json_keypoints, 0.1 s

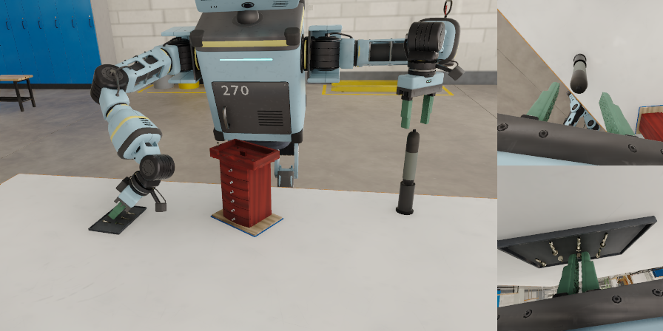R 532 -321 19, 2 -71 -71, 100 3 0, 6. L 380 487 263, 0 0 -100, 64 -77 0, 62. Base. Camera 1449 275 575, -90 -20 -38, -20 98 -4
{"right": {"points": [529.0, -235.8, 103.2, 518.9, -321.2, 18.5, 544.9, -320.3, 18.5]}, "left": {"points": [379.6, 487.4, 382.8, 406.1, 456.0, 262.9, 353.6, 518.4, 262.7]}, "base": [0.0, 0.0, 0.000]}

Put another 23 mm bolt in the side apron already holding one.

{"right": {"points": [529.5, -236.3, 105.9, 522.5, -321.5, 21.1, 542.5, -320.8, 21.1]}, "left": {"points": [379.8, 487.3, 382.7, 406.3, 455.8, 262.8, 353.8, 518.3, 262.6]}, "base": [0.2, 0.0, 0.000]}
